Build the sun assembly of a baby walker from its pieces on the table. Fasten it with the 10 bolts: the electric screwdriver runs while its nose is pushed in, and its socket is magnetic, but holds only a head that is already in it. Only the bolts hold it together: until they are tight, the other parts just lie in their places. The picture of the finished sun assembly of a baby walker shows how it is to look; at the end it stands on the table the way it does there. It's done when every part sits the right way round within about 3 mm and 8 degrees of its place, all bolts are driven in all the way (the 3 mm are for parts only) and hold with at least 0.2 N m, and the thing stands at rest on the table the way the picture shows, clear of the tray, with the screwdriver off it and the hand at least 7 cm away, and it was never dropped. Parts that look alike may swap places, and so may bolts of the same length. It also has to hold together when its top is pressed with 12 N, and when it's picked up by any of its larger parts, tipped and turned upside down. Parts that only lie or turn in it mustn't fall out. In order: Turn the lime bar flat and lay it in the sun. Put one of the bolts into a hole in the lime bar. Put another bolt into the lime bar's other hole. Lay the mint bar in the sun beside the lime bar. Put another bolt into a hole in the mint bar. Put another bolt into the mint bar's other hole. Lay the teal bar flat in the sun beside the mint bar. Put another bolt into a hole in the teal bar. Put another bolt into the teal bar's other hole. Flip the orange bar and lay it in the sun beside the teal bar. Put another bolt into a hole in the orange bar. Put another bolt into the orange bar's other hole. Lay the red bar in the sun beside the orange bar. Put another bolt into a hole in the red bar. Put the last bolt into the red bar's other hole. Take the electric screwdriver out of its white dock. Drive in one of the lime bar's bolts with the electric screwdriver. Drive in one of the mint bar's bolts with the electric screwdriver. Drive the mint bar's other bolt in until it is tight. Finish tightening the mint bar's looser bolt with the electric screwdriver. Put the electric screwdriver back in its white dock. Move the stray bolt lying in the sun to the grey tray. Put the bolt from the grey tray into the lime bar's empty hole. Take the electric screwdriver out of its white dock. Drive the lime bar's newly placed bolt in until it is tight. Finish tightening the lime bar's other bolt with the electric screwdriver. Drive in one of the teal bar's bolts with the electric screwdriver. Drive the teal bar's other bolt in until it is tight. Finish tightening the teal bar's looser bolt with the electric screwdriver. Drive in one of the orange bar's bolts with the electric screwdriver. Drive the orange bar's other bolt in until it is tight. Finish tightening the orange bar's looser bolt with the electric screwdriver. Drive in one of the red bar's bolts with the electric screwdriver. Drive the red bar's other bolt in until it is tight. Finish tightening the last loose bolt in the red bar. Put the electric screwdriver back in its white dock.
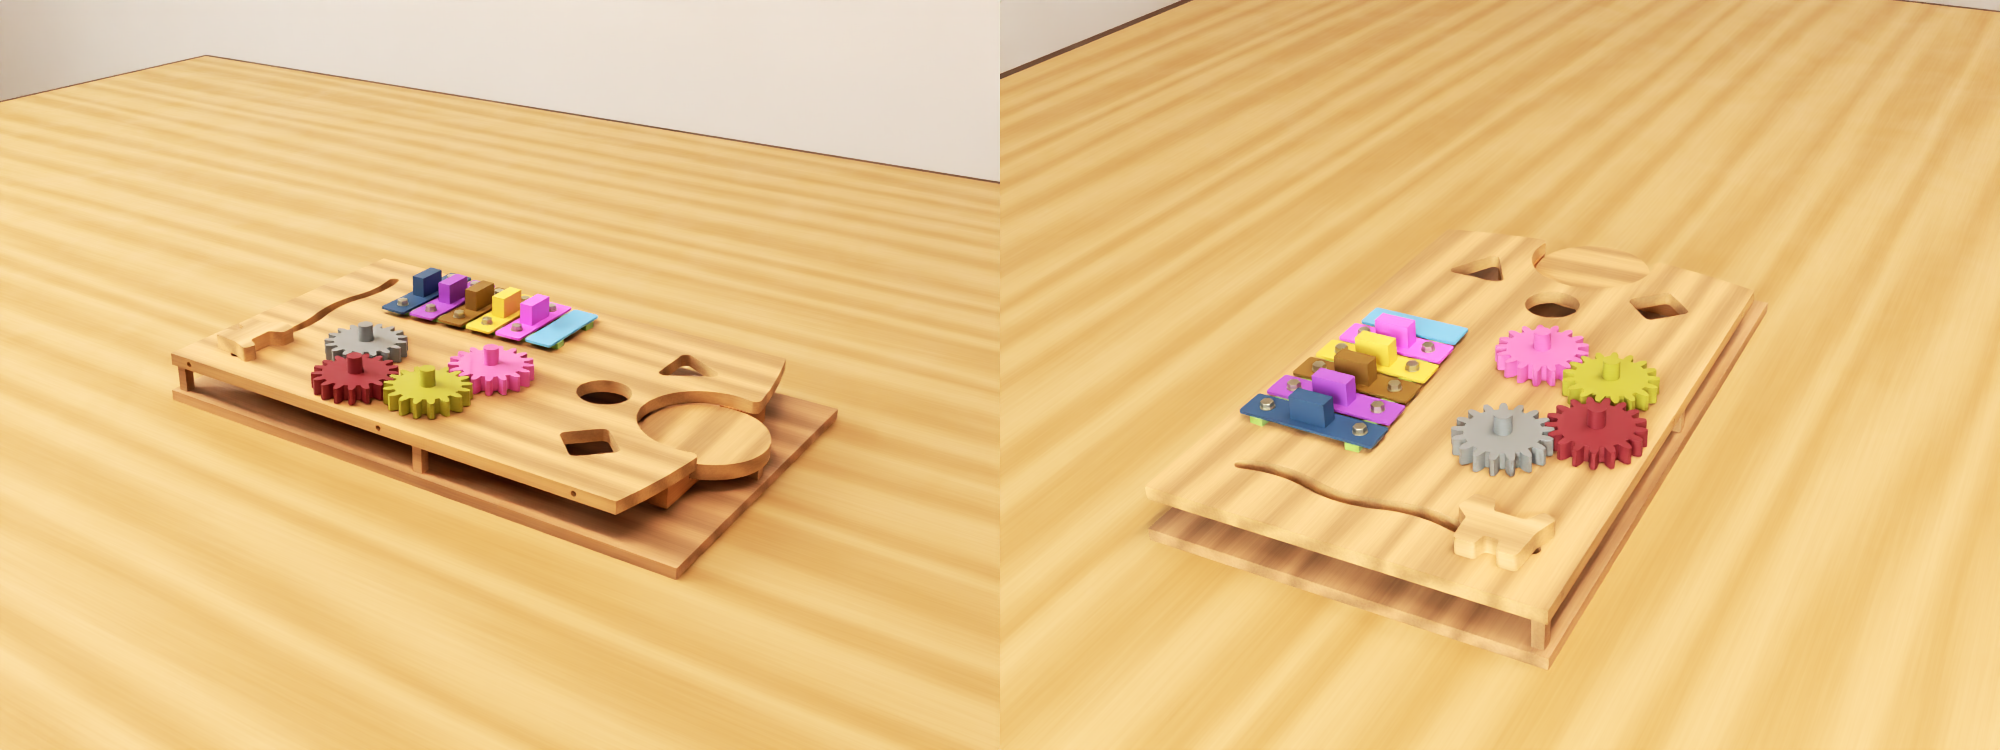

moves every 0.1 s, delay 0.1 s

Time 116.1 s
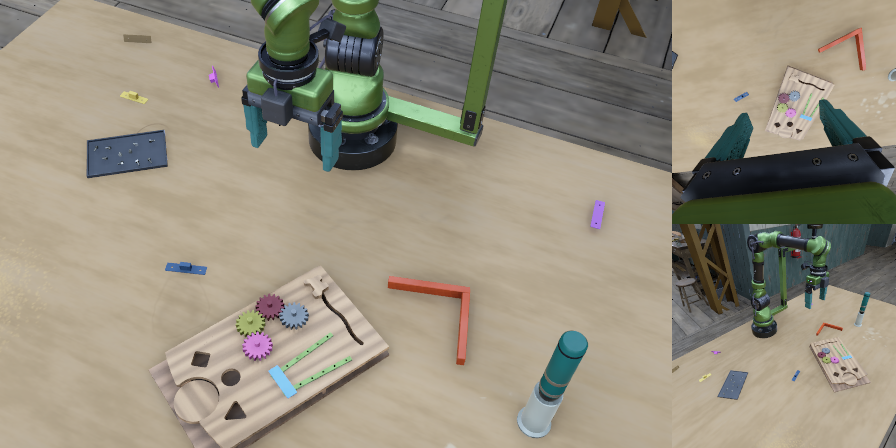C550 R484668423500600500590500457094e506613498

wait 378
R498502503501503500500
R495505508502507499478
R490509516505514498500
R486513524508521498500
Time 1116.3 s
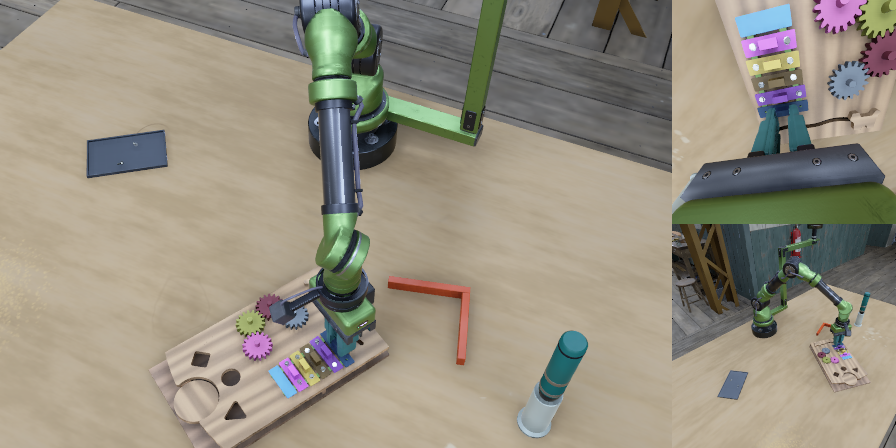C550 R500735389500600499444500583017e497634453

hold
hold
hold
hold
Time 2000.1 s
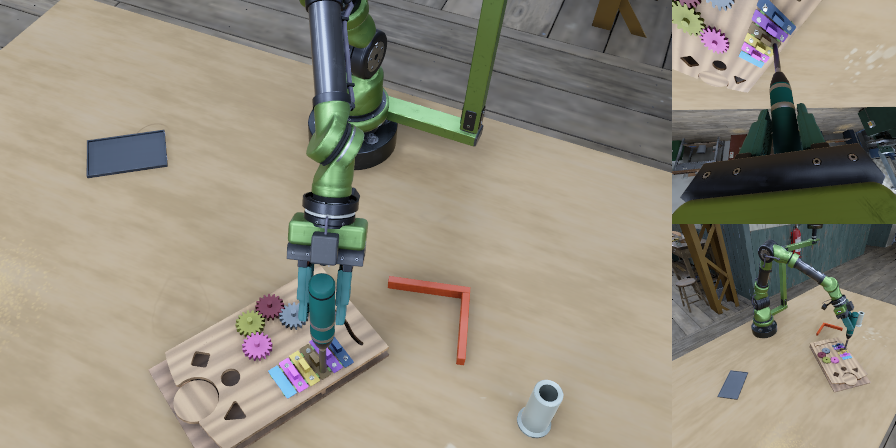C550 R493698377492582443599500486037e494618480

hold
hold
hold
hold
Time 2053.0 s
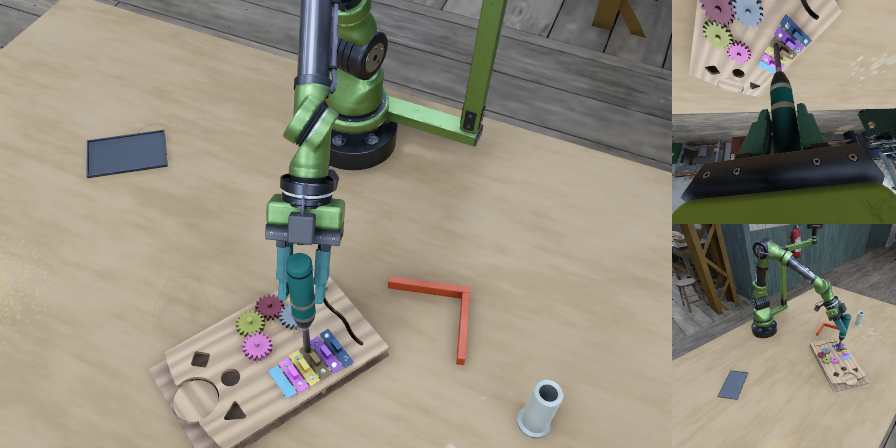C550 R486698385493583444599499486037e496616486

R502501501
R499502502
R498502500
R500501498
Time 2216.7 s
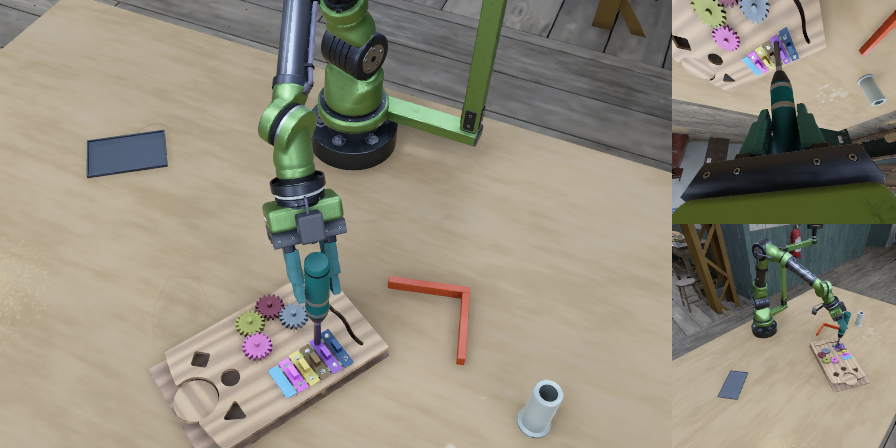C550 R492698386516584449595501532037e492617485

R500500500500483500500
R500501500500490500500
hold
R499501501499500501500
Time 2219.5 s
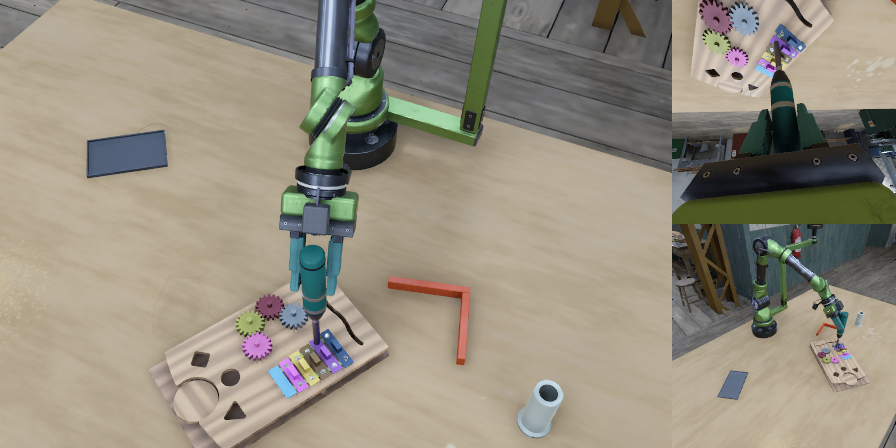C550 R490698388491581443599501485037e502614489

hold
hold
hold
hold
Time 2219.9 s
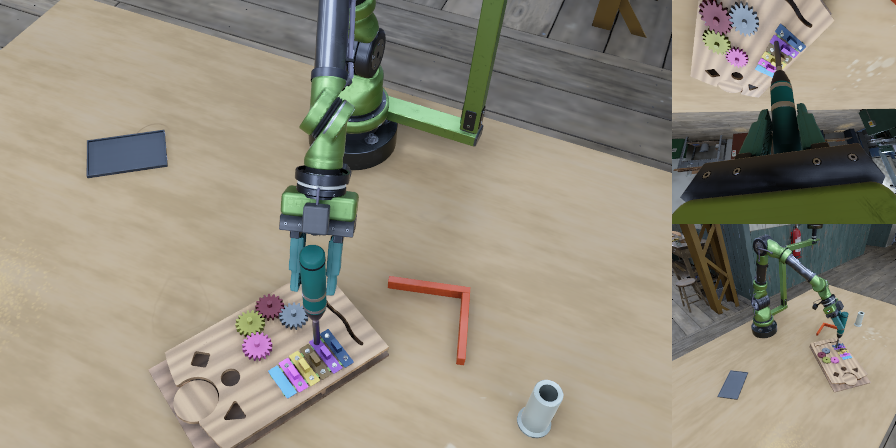C550 R490698388491581443599501485037e502614489

hold
hold
hold
hold
hold
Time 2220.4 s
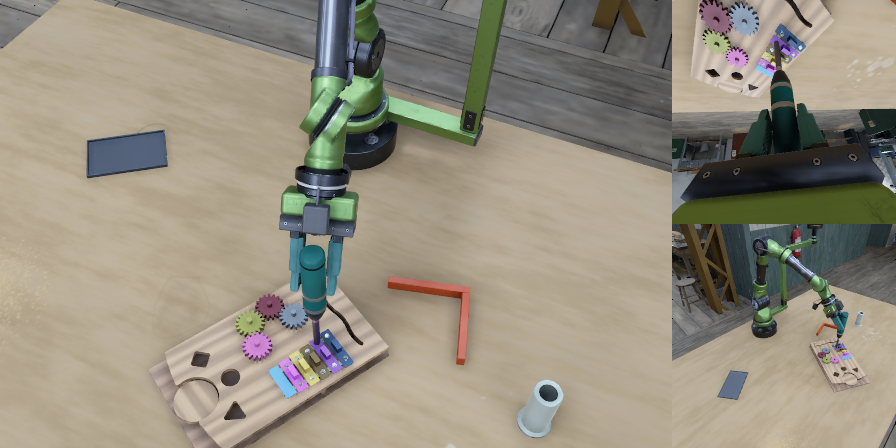C550 R490698388491581443599501485037e502614489

hold
hold
hold
hold
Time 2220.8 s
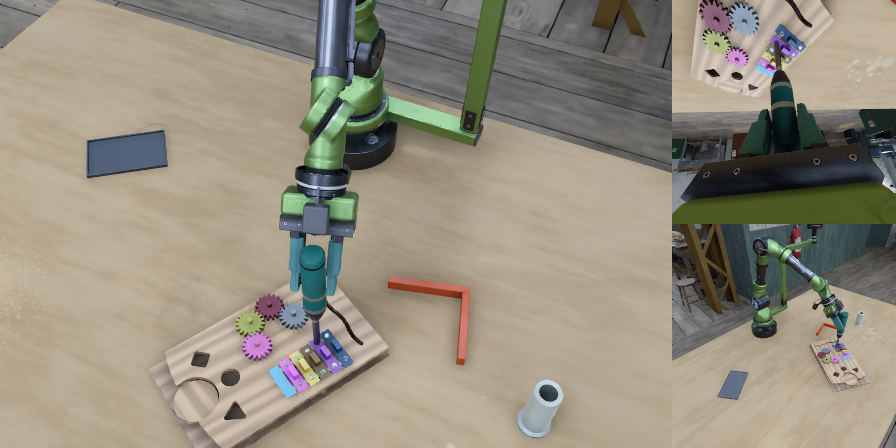C550 R490698388491581443599501485037e502614489

hold
hold
hold
hold
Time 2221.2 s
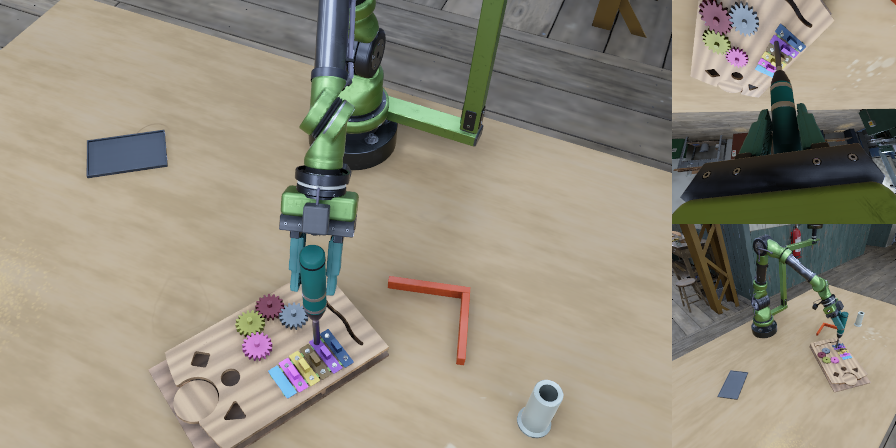C550 R490698388491581443599501485037e502614489

hold
hold
hold
hold
hold
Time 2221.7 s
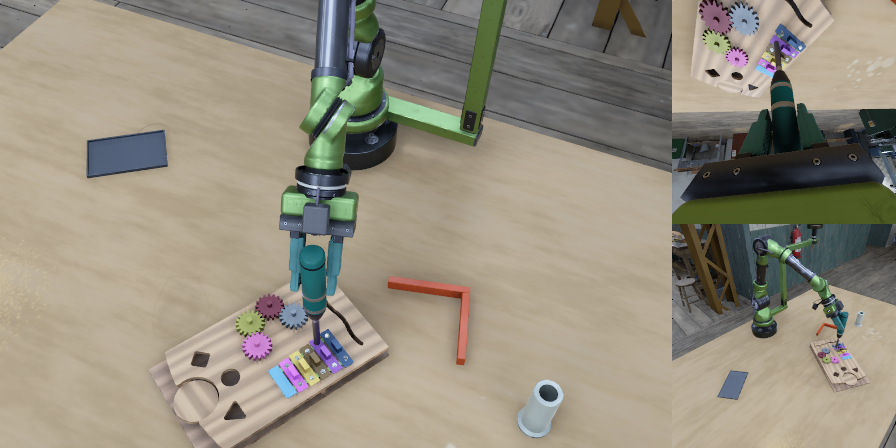C550 R490698388491581443599501485037e502614489

hold
hold
hold
hold
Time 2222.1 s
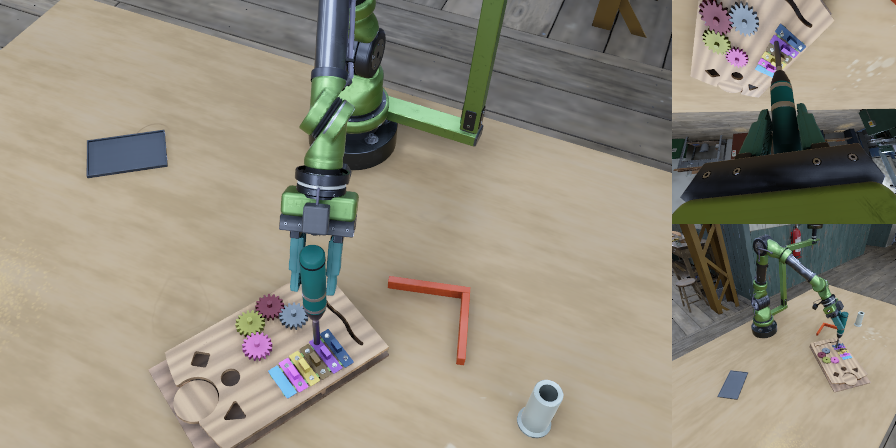C550 R490698388491581443599501485037e502614489

hold
hold
hold
hold
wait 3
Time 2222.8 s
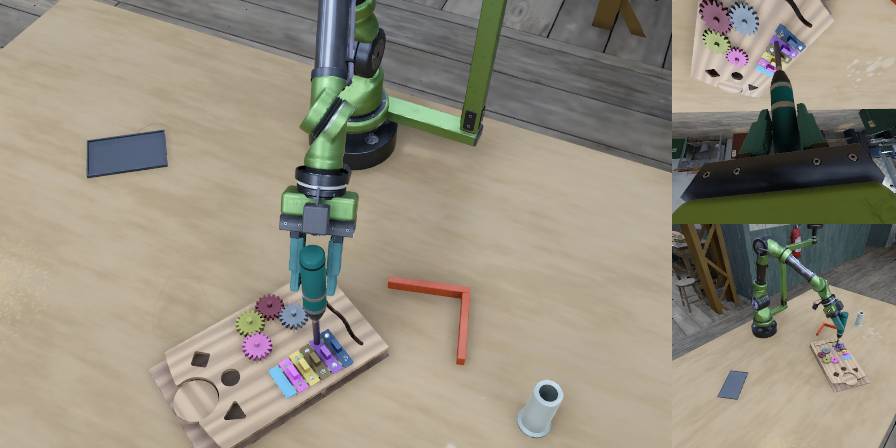C550 R490698388491581443599501485037e502614489

hold
hold
hold
hold
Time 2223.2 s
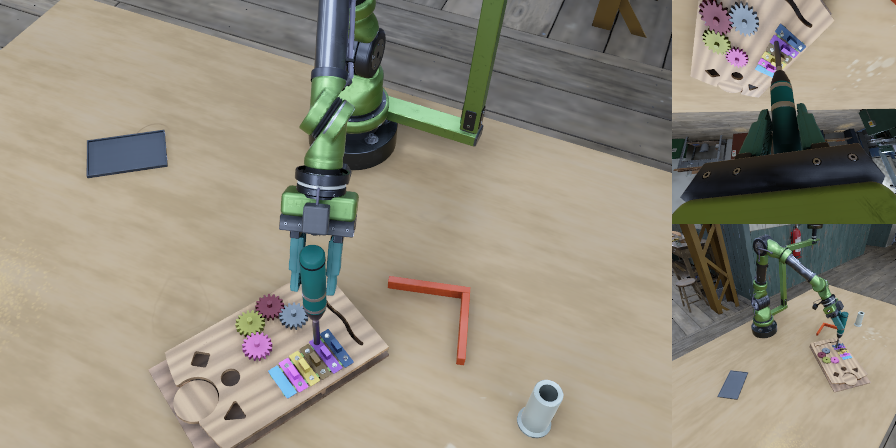C550 R490698388491581443599501485037e502614489

hold
R501502498
R502502499
R502501502
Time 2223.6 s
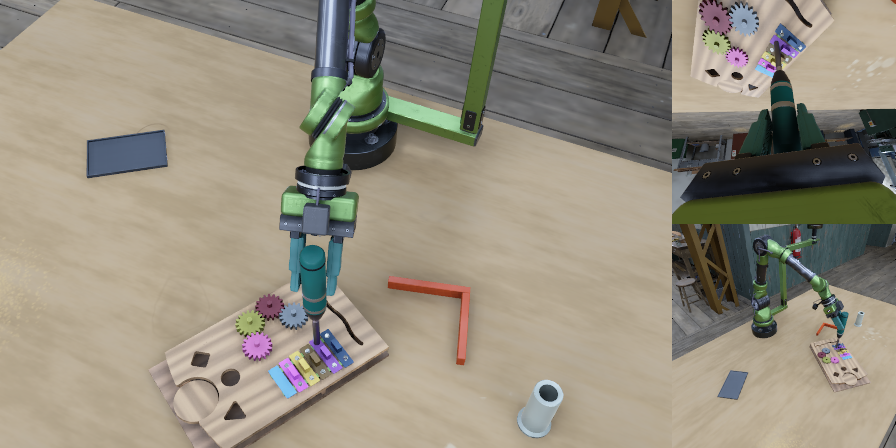C550 R490698388491581443599501485037e502614489

R500501502
R498502500
R499501498
R501501498
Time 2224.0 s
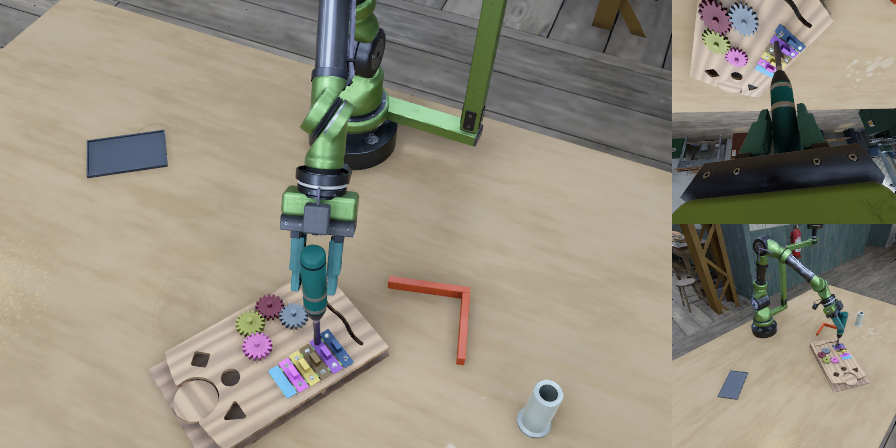C550 R490698388491581443599501485037e502614489

R501501500
R500501502
R499501501
R498501499
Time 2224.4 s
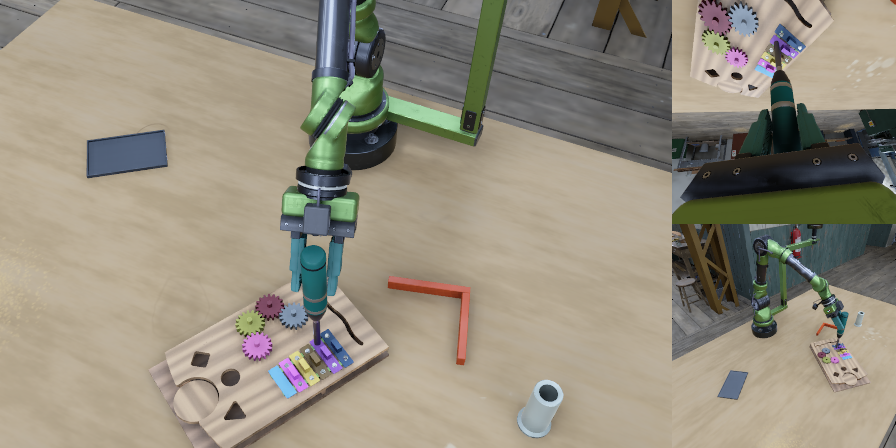C550 R490698388491581442599501485037e502614489

R500501499
R502501500
R502501501
R500501501
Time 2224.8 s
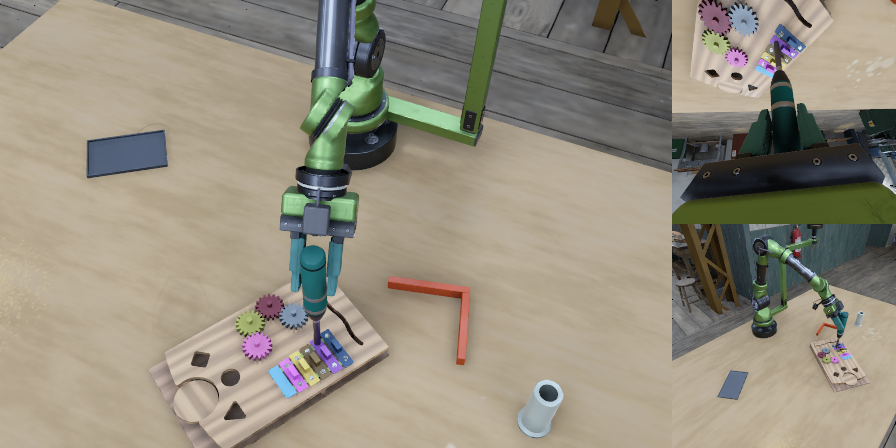C550 R490698388491581443599501485037e502614489

hold
R499502500
hold
hold
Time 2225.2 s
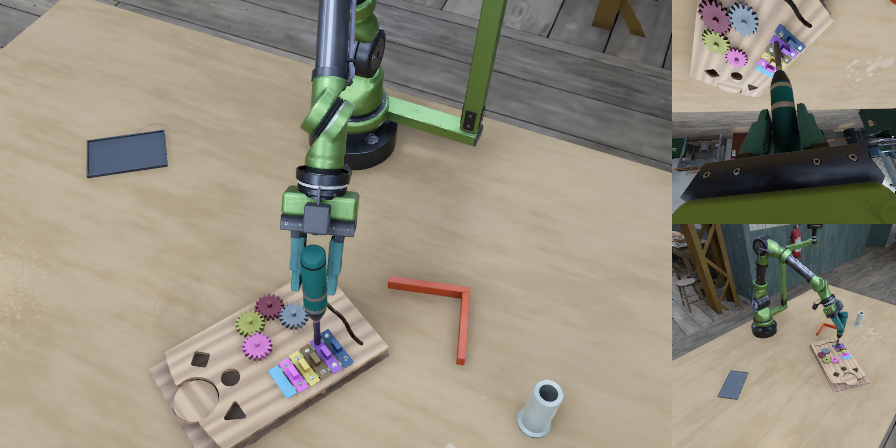C550 R490698388491581442599501485037e502614489

hold
hold
hold
hold
hold
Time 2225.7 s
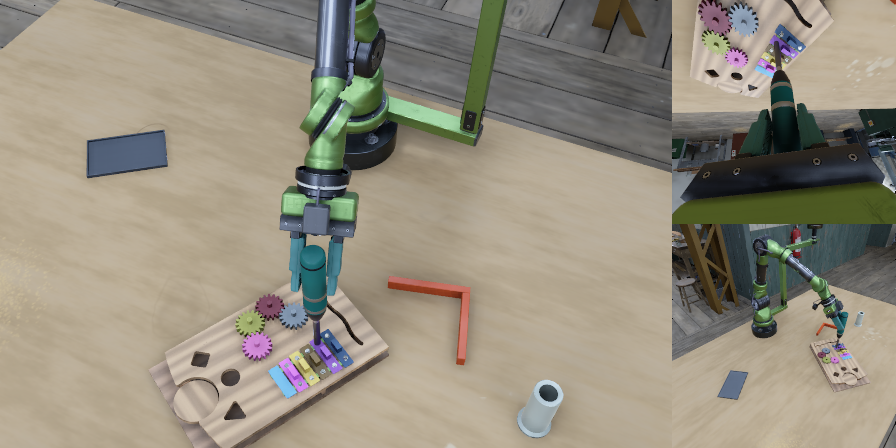C550 R490698388491581442599501485037e502614489

hold
hold
hold
hold
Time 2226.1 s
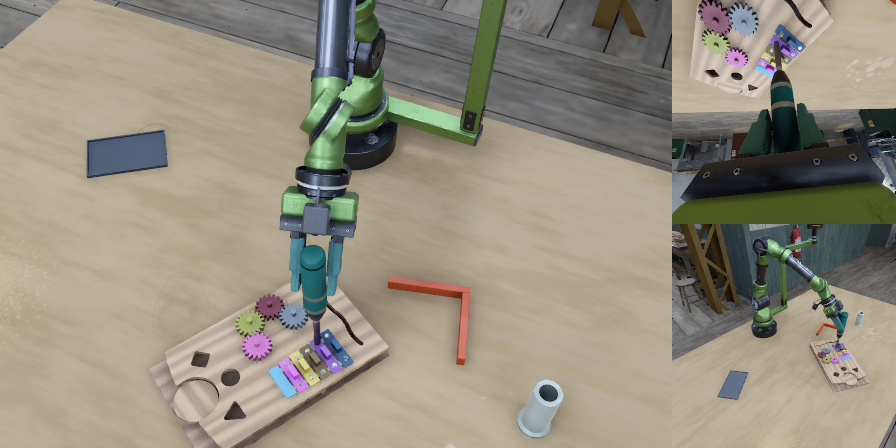C550 R490698388491581442599501485037e502614489

hold
hold
hold
hold
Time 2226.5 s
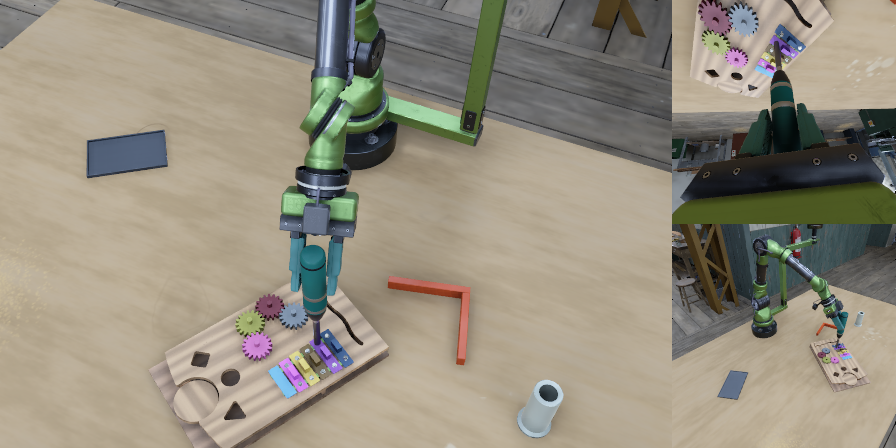C550 R490698388491581442599501485037e502614489

hold
hold
hold
hold
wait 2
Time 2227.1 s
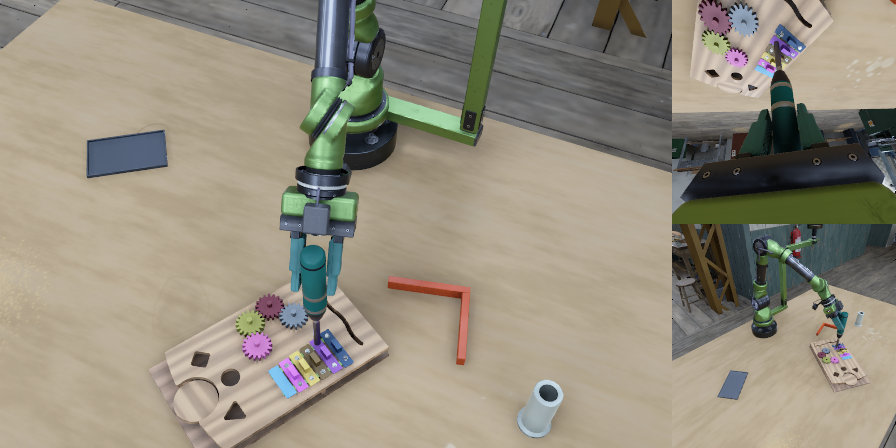C550 R490698388491581442599501485037e502614489

hold
hold
hold
hold
hold
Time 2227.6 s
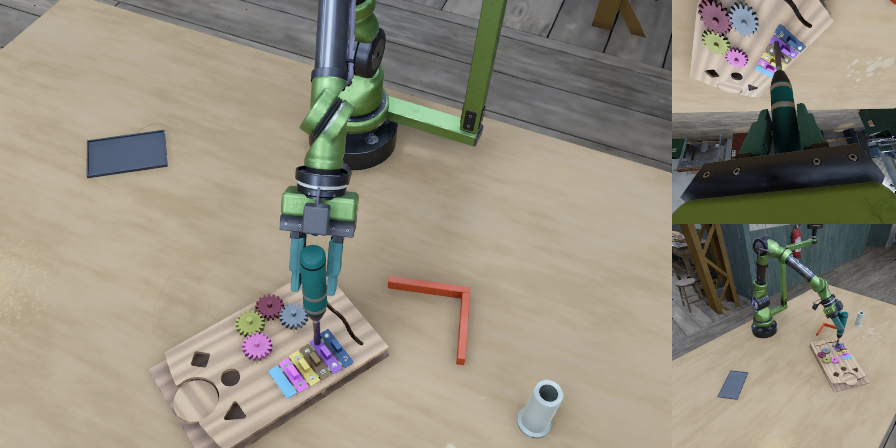C550 R490698388491581442599501485037e502614489

hold
hold
hold
hold
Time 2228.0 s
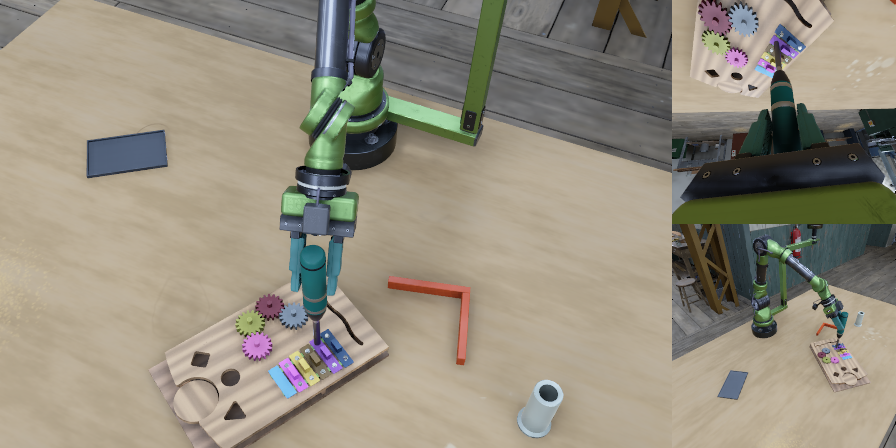C550 R490698388491581442599501485037e502614489

hold
hold
hold
hold
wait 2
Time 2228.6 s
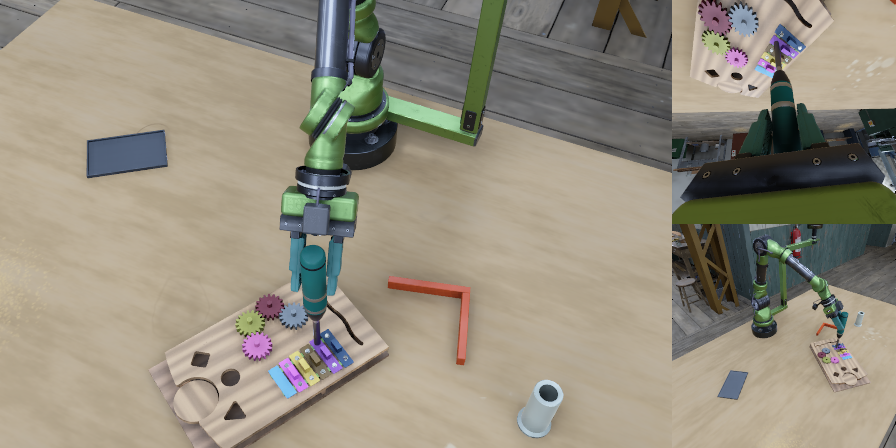C550 R490698388491581442599501485037e502614489

hold
hold
hold
hold
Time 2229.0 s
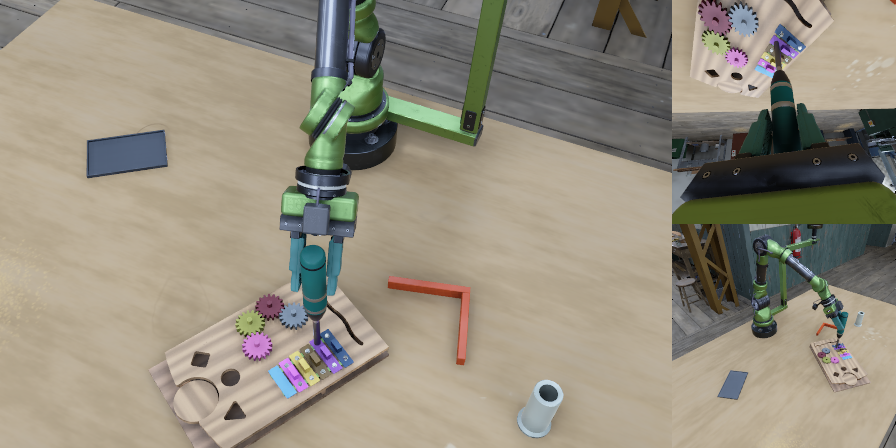C550 R490698388491581442599501485037e502614489

hold
hold
hold
R500502501
R500504501
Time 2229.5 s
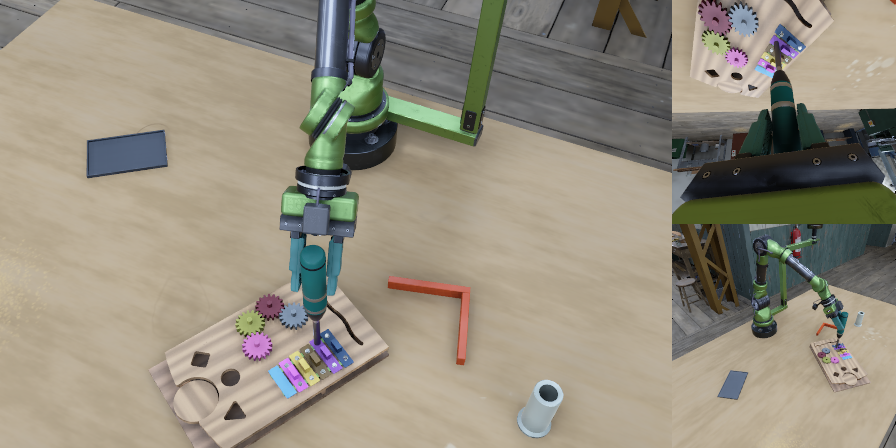C550 R490698388491581442599501485037e502614489

R500506501
R501506501
R501506501
hold
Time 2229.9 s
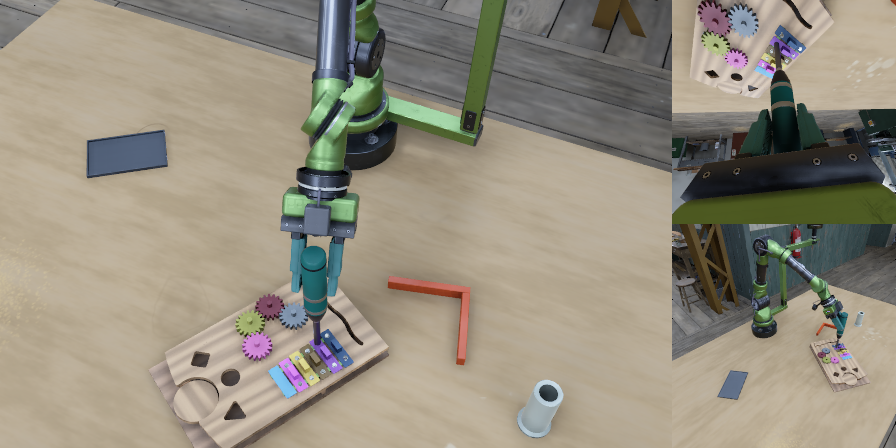C550 R490699388491581442599501485037e502614489

R500506501
hold
R500507501
hold
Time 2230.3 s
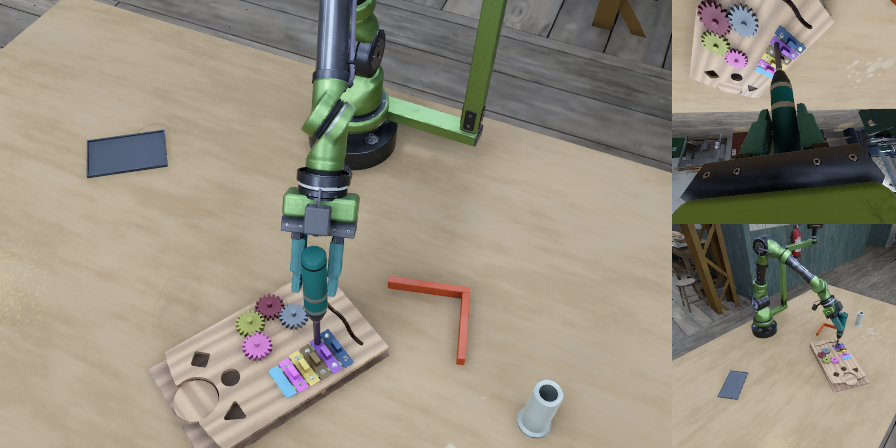C550 R490699388491581442599501485037e502614489

R500507501
R500508501
hold
R500508501
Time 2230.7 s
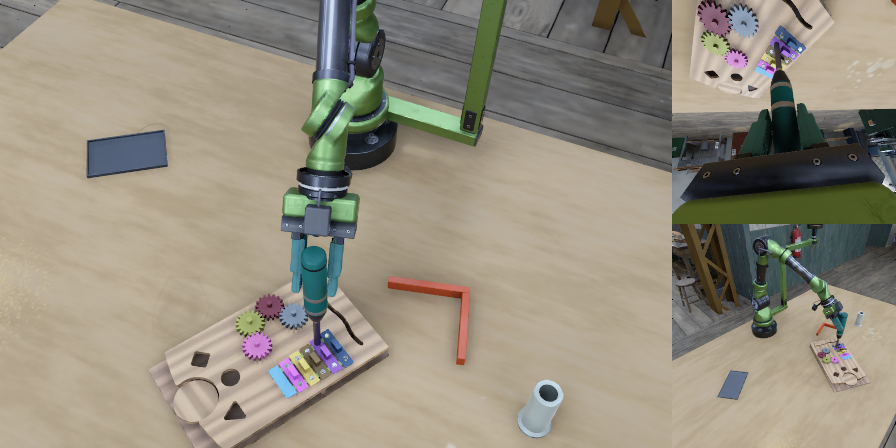C550 R490699388491581442599501486037e502614489

hold
hold
hold
hold
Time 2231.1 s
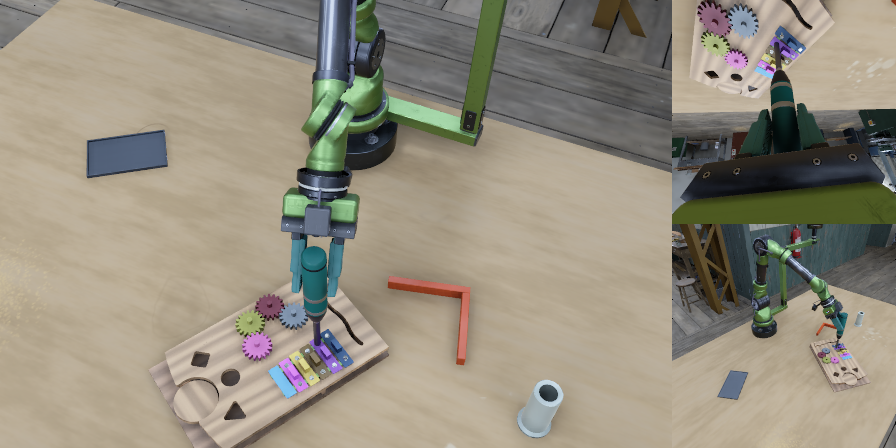C550 R490699388491581442599501486037e502614489

hold
hold
hold
hold
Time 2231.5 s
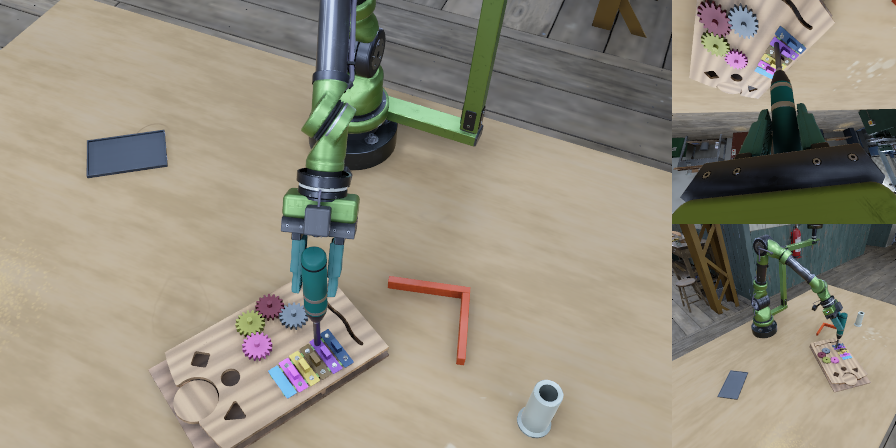C550 R490699388491581442599501485037e502614489

hold
hold
hold
hold
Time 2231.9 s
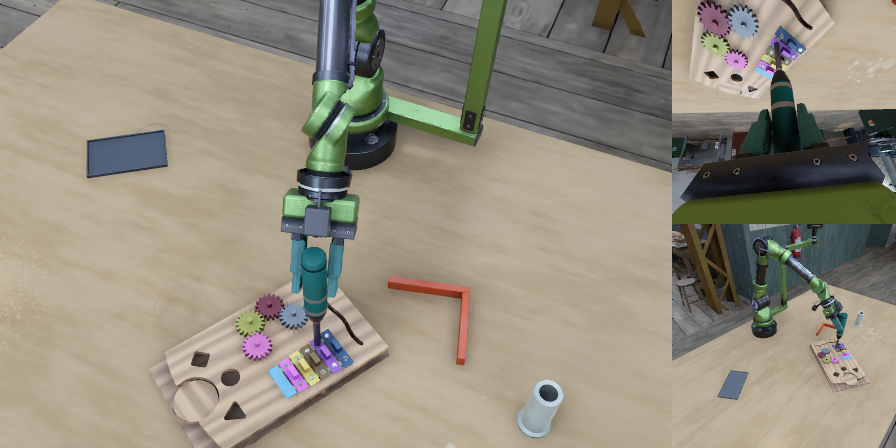C550 R490699388491581442599501485037e502614489

hold
hold
hold
R500506501
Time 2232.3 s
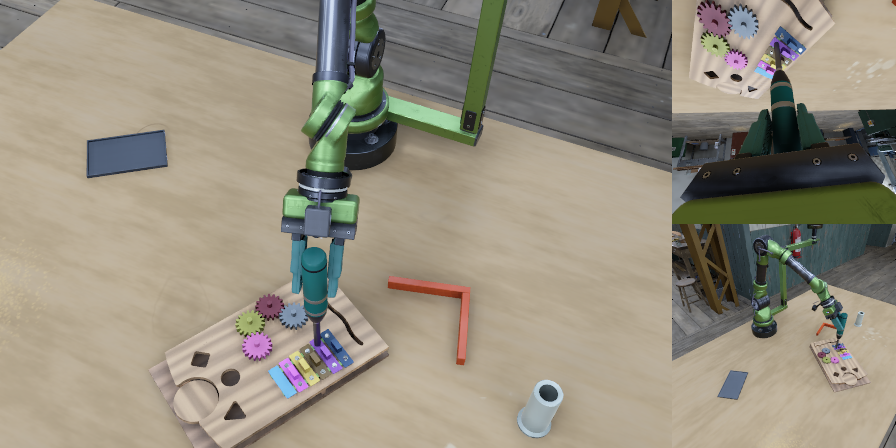C550 R490700388491581442599501487037e502614489

hold
hold
hold
hold
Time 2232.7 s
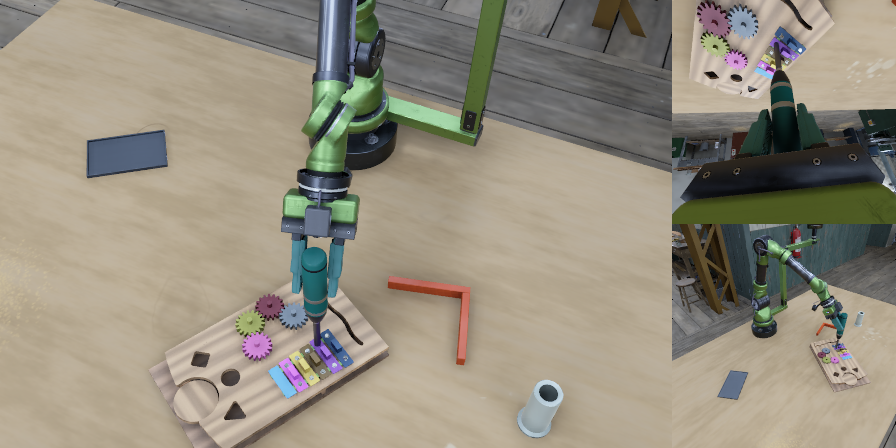C550 R490700388491581442599501486037e502614489

hold
hold
hold
hold
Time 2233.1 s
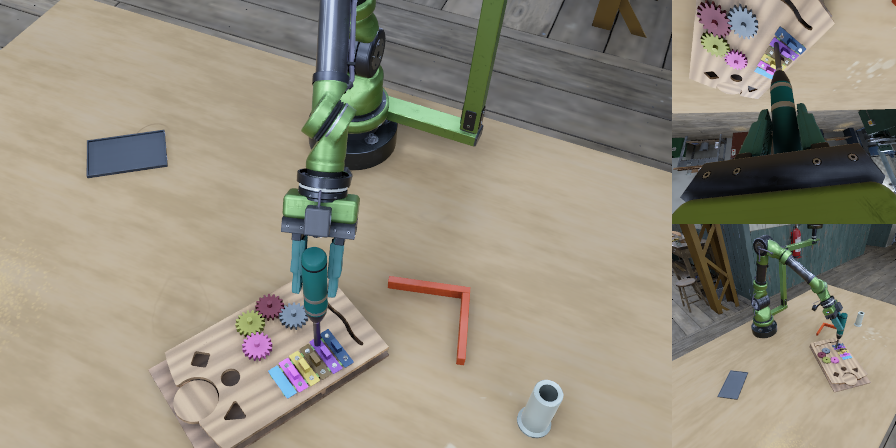C550 R490700388491581442599501486037e502614489

hold
hold
hold
hold
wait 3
